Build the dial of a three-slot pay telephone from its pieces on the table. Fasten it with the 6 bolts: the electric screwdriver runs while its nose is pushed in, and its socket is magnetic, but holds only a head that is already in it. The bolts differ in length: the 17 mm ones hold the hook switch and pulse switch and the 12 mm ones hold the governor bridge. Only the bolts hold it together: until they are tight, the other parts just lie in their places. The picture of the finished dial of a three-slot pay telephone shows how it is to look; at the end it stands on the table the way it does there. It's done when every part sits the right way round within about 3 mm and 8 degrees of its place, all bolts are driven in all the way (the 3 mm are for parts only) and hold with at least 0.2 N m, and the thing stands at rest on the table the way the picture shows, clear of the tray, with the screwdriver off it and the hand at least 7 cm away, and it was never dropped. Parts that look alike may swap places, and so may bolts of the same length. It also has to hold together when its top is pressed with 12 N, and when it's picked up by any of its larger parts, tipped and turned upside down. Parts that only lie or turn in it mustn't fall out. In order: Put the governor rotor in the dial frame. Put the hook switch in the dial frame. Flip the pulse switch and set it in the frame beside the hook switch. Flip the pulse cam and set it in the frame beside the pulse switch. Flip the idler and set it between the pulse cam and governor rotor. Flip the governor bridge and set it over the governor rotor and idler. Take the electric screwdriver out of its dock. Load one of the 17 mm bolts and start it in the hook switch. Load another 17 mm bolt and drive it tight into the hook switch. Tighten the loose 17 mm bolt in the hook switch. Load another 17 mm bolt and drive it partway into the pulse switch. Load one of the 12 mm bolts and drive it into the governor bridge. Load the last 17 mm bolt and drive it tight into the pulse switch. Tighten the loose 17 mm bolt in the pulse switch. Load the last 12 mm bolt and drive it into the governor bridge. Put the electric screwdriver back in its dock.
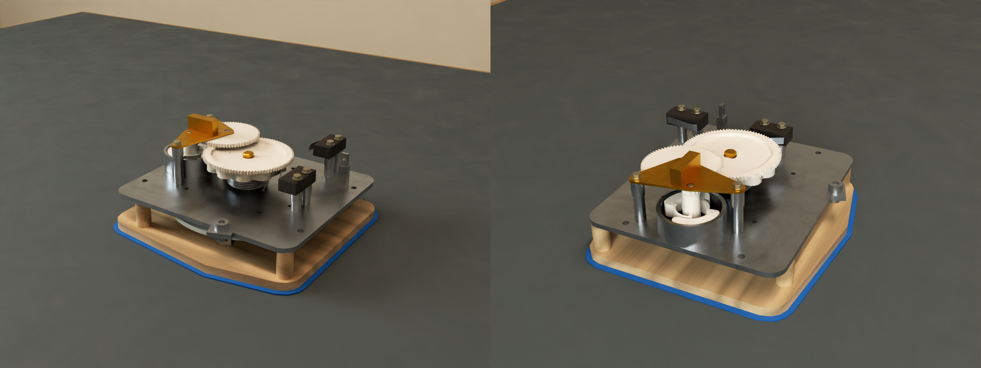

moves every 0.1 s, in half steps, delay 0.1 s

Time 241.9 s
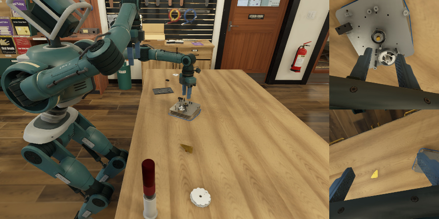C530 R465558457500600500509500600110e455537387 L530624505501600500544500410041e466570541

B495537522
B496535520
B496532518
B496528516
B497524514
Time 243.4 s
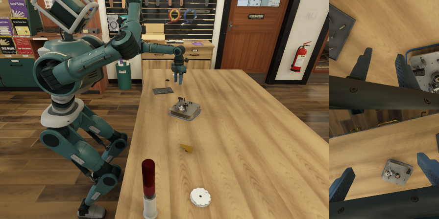C530 R463558500500600500496500600110e461537431 L521624556501600501555500417041e453570585

B503531518
B503534519
B503536521
B504537522
B504538522
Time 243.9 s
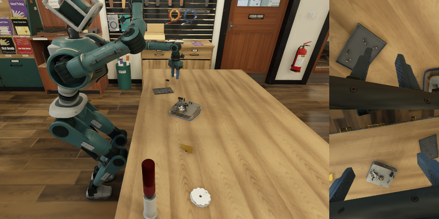C530 R463558523500600500489500599110e466537453 L517624583501600501561500421041e447570606

B504539522
B503538522
B503536522
B503534520
B504531518
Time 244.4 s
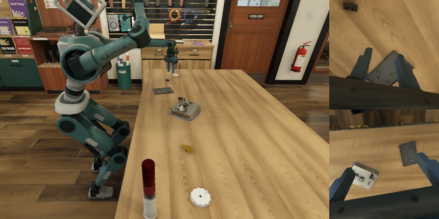C530 R460558550500600500481500598110e469537480 L509624614501600501567500426041e438570631

B503528516
B502523514
B502518511
B502513507
B501508504
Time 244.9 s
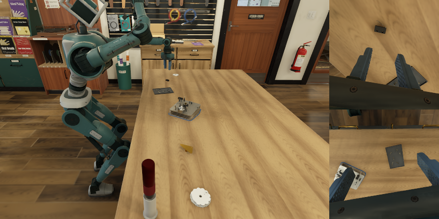C530 R458558566500600500476500597110e470537499 L504624633501600501571500429041e431570648

hold
hold
hold
hold
hold
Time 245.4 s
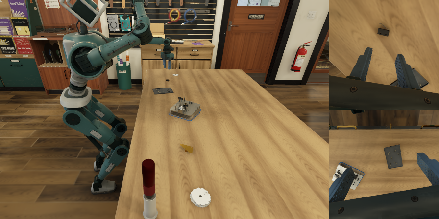C530 R458558568500600500476500597110e470537502 L503624634500600501571500429041e430570650

hold
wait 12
L500502500
L500506500
L500514500
L498526502
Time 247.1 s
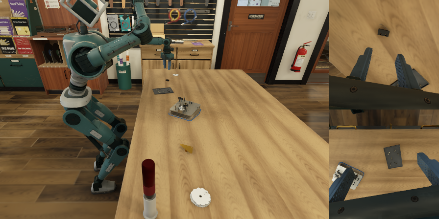C530 R458558568500600500476500597110e470537502 L503625635500600501571500429041e430571650

L498536502
L498544504
L500550502
L500548502
L500538502
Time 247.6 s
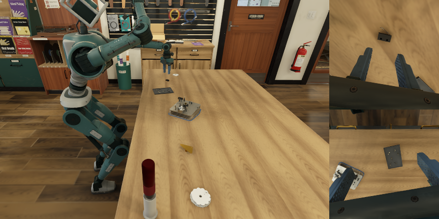C530 R458558568500600500476500597110e470537502 L503636635500600501571500429041e429575650

L500524502
L498514502
L498506500
L500502500
hold
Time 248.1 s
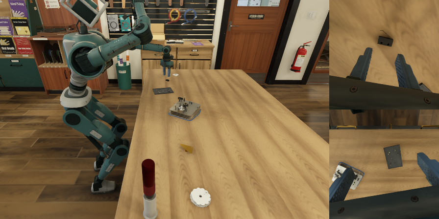C530 R458558568500600500476500597110e470537502 L503640636500600501571500429041e429578650

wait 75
L500502500
L500506500
L498514500
L498524500
L498534500
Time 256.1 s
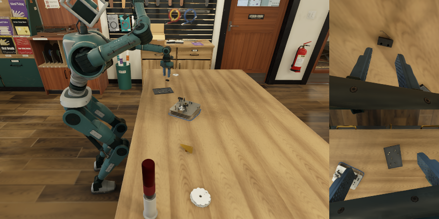C530 R458558568500600500476500597110e470537502 L503642636500600501571500429041e429579650

L498536500
L498532500
L500524500
L500520500
L502514500
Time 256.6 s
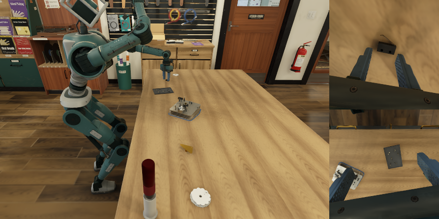C530 R458558568500600500476500597110e470537502 L502650636500600501571500429041e429583649

L502510500
hold
hold
L498500500498500500460
L498500500498500500460
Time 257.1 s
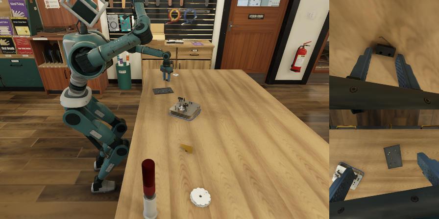C530 R458558568500600500476500597110e470537502 L502652636500600501571500429041e430584648

L500500500500500500464
hold
hold
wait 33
R500500500500500500460
R502504500504502502460 L500496500
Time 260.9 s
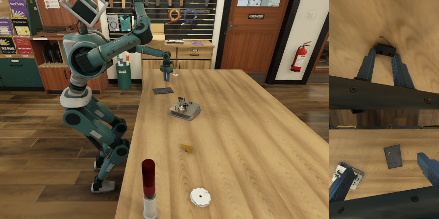C530 R458558568500600500476500597110e470537502 L502652635500600500571500429029e430584648

R506510500508506503460e506504479 L500492502
R512520497514512505460e511506457 L500484500
R518532495523518508465e513512437 L500476500
R527546492535524513500 L498464494496500500500e497478508
R537558491546532518500 L497456484492498499500
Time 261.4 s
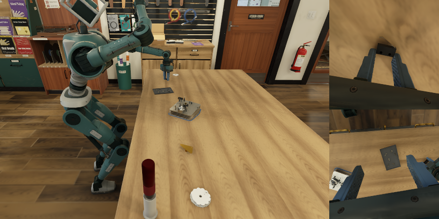C530 R460562567496599510484489598071e472539494 L502649636501600500571500429029e429582649

R541564489550536524500 L496452470484494497500
R541568487552536528500 L493456458474492496500
R541564487551534530500 L489454441463488495500
R541560489549532532500 L484456419451486494500
R541558489549530536500 L481454405443484492500
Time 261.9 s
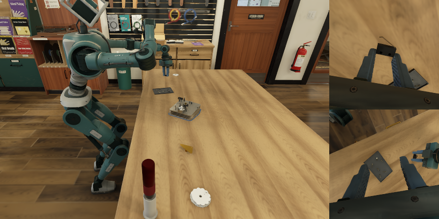C530 R470578564486583553520449584054e475563466 L501637627504598483575485435029e426579653

R543562487549526540500e455600415 L478456403439482495500e460524527
R543562485547524542500 L479454405440484497500
R543560485546520545500 L481454409442486497500
R541556485546516545500 L481452409442486499500
R543556483546514547500 L479452405438486501500
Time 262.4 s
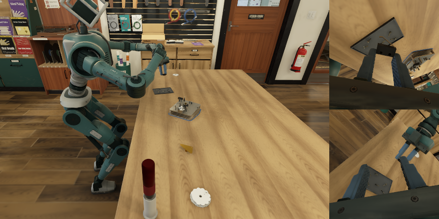C530 R481594561478546586558435549054e464588447 L496625602515577438581454462029e416586659

R541552483541512543500 L479448405436488501500e472544502
R535544485535508535500 L479446407436490501500
R525530490526504526500 L479448413440494503500
R513518493515502517500 L479450417442496503500
R506508498509502509500 L482456429448496502500
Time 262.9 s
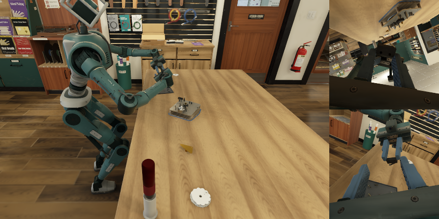C530 R491606557477507597582447523054e454609447 L490612578522535409583445499029e410598659

R502502500 L485462441456496503500
L489472459468498503500e494534480
L492482473480500502500
L495492486490500501500
hold
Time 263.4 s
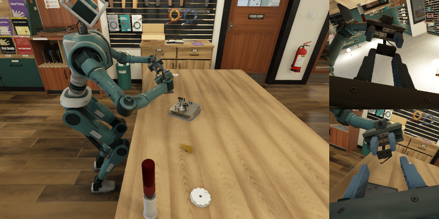C530 R491607556478502598584450520054e453611448 L487603565524502403584450519029e408609653

hold
hold
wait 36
R500502506
R499502512
R498502520
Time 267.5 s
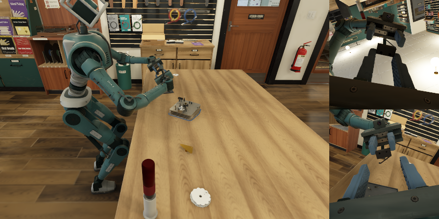C530 R491607557478502598584450520054e453611448 L487603564524501403584450520029e408609653

R496504526
R496504528
R496504526498500500500
R496502522
R497502518
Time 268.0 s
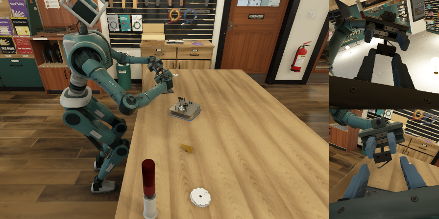C530 R490608564478503597584450521054e454612452 L487603564524501403584450520029e408609653

R499500512
R499500508
hold
hold
R500500500500500500460
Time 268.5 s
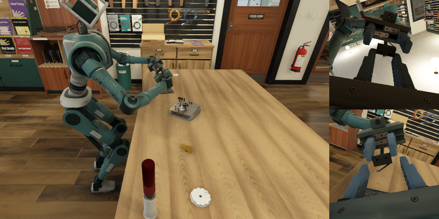C530 R490608566478503597584450521054e455612454 L487603564524501403584450520029e408609653

R500500500500500500460
R500500500500500500460
R500500500500500500460
hold
hold
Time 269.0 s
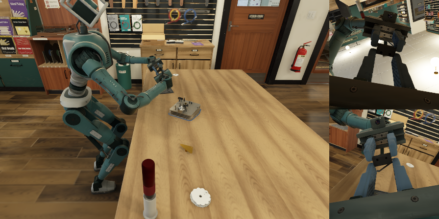C530 R490608566478503597584450521029e455612454 L487603564524501403584450520029e408609653

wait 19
L500500500500500500515
hold
hold
hold
hold
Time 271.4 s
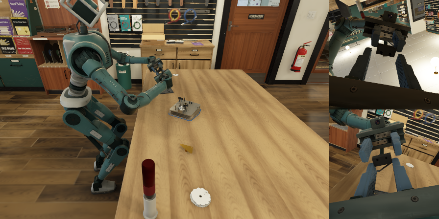C530 R490608566478503597584450521029e455612454 L487603564524501403584450520044e408609653

L498500506
L497500512
L494500525
L491500535
R502500498 L487502545502500502500
R504500496496500500500 L486504551506500506500
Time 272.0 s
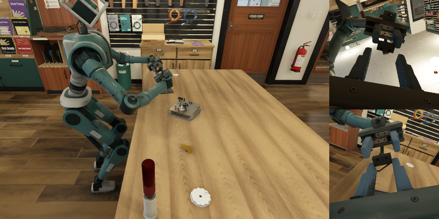C530 R490608566478503597584450521029e455612454 L486603569524501403584450520044e405609654

R511498489488502505500 L484508555513498515500e473462536
R521496480477502512500 L484512555520496523500
R534496467463506519500 L482518556531494534500
R547500456452508524500 L480522556539492541500
R556502445442512529500 L478524556544490545500
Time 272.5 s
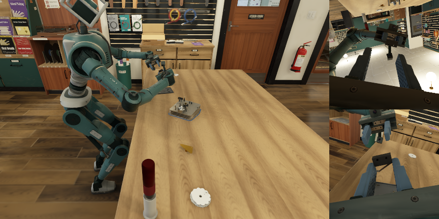C530 R494608562479517596588460526029e459604450 L481606582525519405591462516044e398599663

R561504437436518531500 L478526554546486545500
R563508435436522529500 L478526554548482546500
R561514435438526525500 L476524556550478546500e501440514
R561520433438530523500 L477524560549474542500
R565524431435534521500 L477522560547474538500
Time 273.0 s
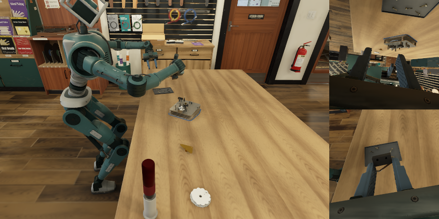C530 R510609546483560578598498522029e467583449 L476612597520564426598494521044e397582669

R567530429435538517500 L476520558547472536500
R566536427437542513500 L478518556549470532500
R564542425439544509500 L477518560551466530500
R564546427438544505500 L475518562552464526500
R559550435444542500500 L478522556548466522500
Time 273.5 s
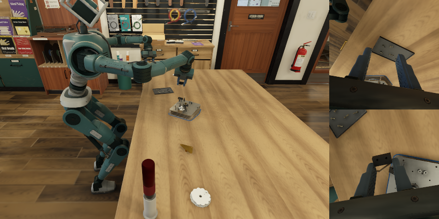C530 R526617527493592538597515482029e473571458 L469617612510593464588509547044e399574670

R550550444452538498500 L482524546539472517500
R537552457466528497500 L485524533531480512500e516490495
R526550472476518498500e509506537 L488522523523486508500
R513544485486510499500 L495518512512492505500
R506532496 L498514506
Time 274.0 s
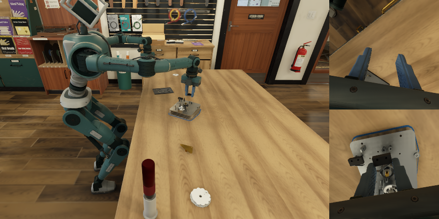C530 R538630514499600502587502451029e477570470 L465623623501600498573501568044e403571669

R500526500 L498510502502498502500
R500516502
R500508502 L500500500500500500500
hold
R500500500
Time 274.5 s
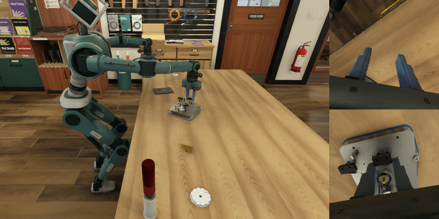C530 R539636513499600500586501449029e477571472 L465625624500600500572500569044e404572668

hold
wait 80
R500504500
R500508500
R502510500500502500500
R502510500
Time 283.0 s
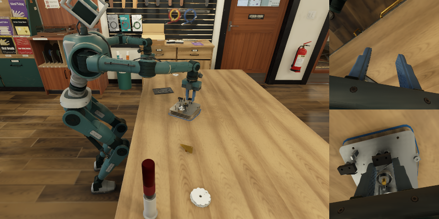C530 R539636513499600500586501449029e477572472 L464625624500600500572500569044e404572668

R500508502
R500506500
R500506500
R500506500
R500506500
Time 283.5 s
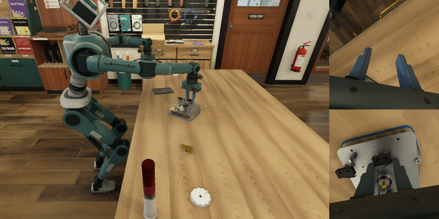C530 R539638514499600500586501449029e477573473 L464625624500600500572500569044e404572668

R500506500
hold
R500500500
hold
hold
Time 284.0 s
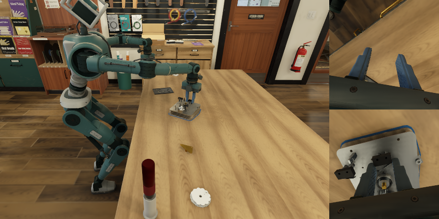C530 R539639514499600500586501449029e477573473 L464625624500600500572500569044e404572668

hold
hold
hold
hold
hold
hold
hold
R500500500500500500515
R500500500500500500509
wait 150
L500500500500500500540
R500498500 L506500500500498500540
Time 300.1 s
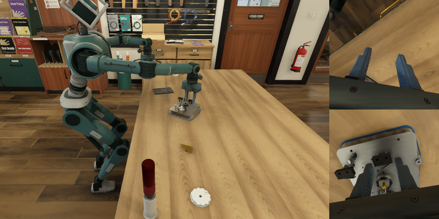C530 R539639514499600500586501449038e477573473 L464625624500600500572500569044e404572668

R500494500 L514498499500496500540
R500486500 L528498496500492500500
R500476500 L544496493500486500500
R498464500 L563496489500480500500
R492456497500498500500 L579494488500474500500
